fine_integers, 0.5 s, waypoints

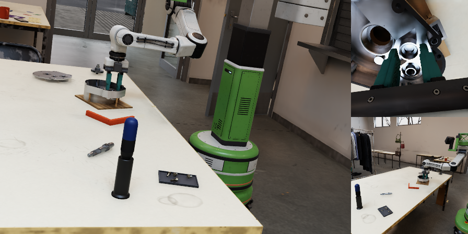R 679 351 69, 0 0 -100, -100 1 0, 34. Base. Camera 1123 2331 553, -34 -90 -27, -94 30 17
67855,35124,6905,-22122,22240,2,3403,0,0,0

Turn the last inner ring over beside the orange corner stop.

67978,34987,11752,-22077,22288,0,3403,12,-16,0
